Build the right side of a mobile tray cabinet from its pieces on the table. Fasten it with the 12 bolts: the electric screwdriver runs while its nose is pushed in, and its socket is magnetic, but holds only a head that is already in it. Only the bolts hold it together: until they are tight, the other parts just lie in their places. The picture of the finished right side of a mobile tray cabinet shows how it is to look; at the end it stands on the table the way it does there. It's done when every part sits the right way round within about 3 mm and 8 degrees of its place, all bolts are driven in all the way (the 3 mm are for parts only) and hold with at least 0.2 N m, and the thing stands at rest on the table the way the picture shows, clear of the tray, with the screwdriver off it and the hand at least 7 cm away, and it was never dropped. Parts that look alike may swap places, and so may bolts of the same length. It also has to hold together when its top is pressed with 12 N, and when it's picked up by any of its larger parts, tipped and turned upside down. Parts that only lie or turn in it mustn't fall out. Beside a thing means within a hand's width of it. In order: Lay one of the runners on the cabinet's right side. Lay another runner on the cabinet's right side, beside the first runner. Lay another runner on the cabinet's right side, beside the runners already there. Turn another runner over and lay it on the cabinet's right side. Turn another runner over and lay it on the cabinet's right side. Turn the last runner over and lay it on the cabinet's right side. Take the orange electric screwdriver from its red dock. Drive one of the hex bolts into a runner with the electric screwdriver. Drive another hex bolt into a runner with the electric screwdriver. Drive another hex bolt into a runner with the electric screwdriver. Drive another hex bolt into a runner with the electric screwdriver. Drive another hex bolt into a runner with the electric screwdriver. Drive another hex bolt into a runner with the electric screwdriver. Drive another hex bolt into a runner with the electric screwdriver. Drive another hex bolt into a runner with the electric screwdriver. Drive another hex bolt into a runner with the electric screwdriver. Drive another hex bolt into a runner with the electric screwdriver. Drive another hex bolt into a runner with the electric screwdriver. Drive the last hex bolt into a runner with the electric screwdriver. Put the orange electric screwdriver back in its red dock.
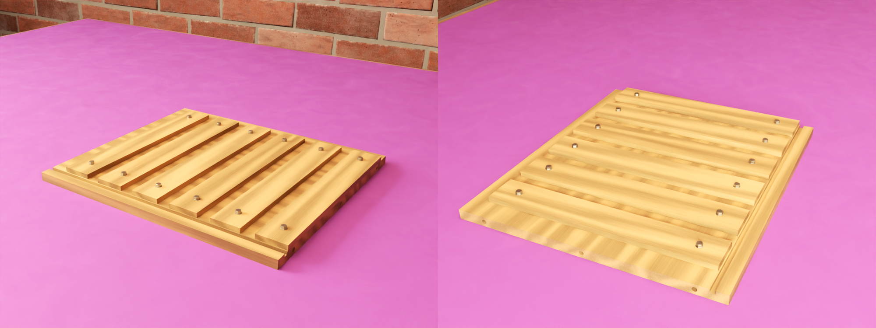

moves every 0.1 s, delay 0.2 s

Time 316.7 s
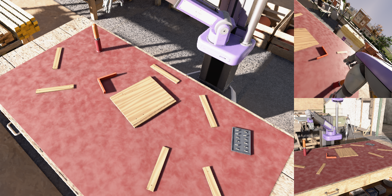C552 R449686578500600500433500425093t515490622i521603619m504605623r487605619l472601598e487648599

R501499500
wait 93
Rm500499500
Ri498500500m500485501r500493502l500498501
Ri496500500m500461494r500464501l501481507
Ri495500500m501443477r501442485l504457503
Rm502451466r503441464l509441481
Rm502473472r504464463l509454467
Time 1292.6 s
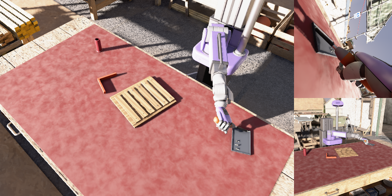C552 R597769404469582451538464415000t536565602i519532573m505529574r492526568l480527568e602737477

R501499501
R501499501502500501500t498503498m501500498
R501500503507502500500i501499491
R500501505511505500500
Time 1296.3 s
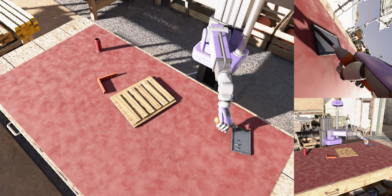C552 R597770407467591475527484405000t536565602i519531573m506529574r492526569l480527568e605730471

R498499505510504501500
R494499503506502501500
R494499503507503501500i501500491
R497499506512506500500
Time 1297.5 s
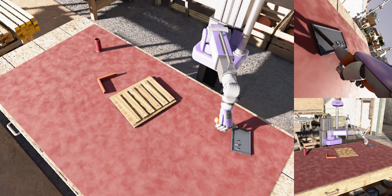C552 R597771412467594507514512402000t536565602i519531573m505529574r491526569l480527568e608722460

R495498503507503501500
R498499505512506500500
R502499505512506500500l502500486
R504499503
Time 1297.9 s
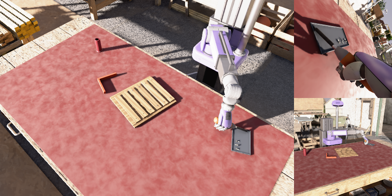C552 R596771413468593517509521403000t536565602i519531573m505529574r492526569l480527568e608721457

R504499502m500500498r500503484
R503499501
R502498503505502501500
R502498505511505501500
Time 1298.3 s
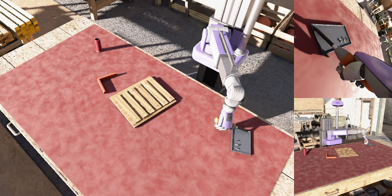C552 R598771415470592526505529405000t536565602i519532573m505529574r492526569l480527568e609719453

R501497505510505501500
R499496503
R498494501
R498492500l503501486
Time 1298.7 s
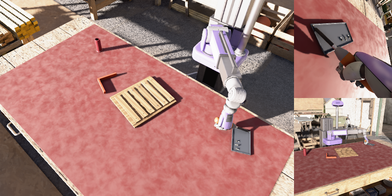C552 R598770416472588537501539408000t536565602i519532573m505529574r492526569l480527568e609718448

R499491500
R500491500500500501500i501499491
R503491499500500502500l503500485
R507491497500500503500
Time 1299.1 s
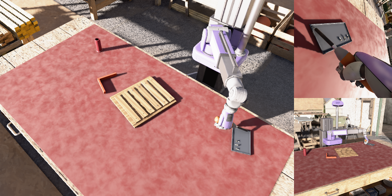C552 R597768416471588538500540408000t536565602i519532574m505529574r492526569l480528568e609716448

R513489494500500504500t497504497
R518488492500500506500
R518488492500500506500l502500485
R514490494500500504500t498504498
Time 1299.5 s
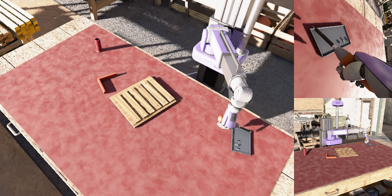C552 R602764414465586538497540408000t536566601i519532574m505529574r492526569l480528568e616713445

R508493497499500502500
hold
hold
hold
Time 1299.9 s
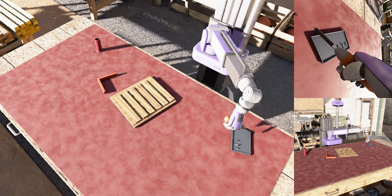C552 R605762412462584538495540408000t536566601i519532574m505529574r492526569l480527568e621712443

hold
hold
Rt498504499
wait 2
Rl503500485
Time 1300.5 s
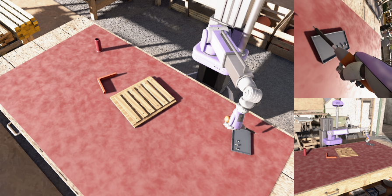C552 R605762412462584538495539408000t536565602i519532574m505529574r492526569l480527568e621712443

Rt498504497
hold
Ri501499490
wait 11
Ri501498490
hold
hold
Rm501500498
hold
hold
Ri501499490
hold
Rm500500498
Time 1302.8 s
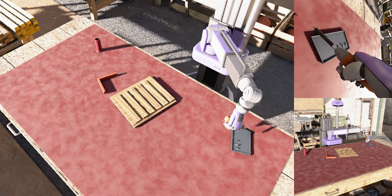C552 R605762412462584538495539408000t536565602i519531573m506529574r492526569l480527568e621712443

hold
hold
Rm499500498
Rt499504498
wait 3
R498495501i501500491
R494491502499499500500
R484487503499498501500
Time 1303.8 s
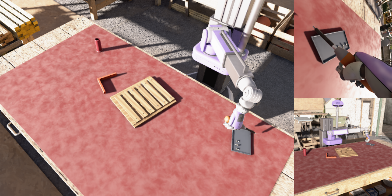C552 R605762412462584538495539408000t537565602i519531573m505529574r492526569l480527568e621712443

R473485505498496502500m501499498
R462484506498495502500
R454484507497494503500
R449483508497494505500
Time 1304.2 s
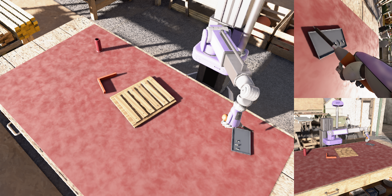C552 R600758413459584536497538408000t537565602i519531574m505529574r492526569l480527568e617709445

R448484510497494506500
R446486511497494506500
R446488511497494506500
R445486511497493507500l502500484
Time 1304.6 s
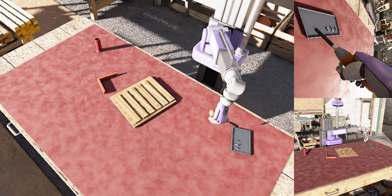C552 R580752415452582530503535407000t537565602i519531574m506528574r492526569l480527568e603705450

R446484511497493508500m500500497
R445483510497494508500t498504498
R445485509498494508500
R446486509499494509500
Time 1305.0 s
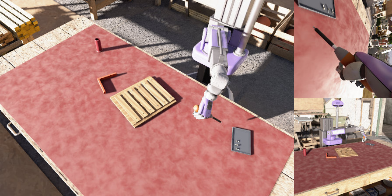C552 R556747419441578521509532406000t537565602i519531574m506529574r492526568l480527568e583703458

R448486509499495510500m499500498
R449485510499495510500l503500484
R449485510499495510500
R449485511499495511500t497504497
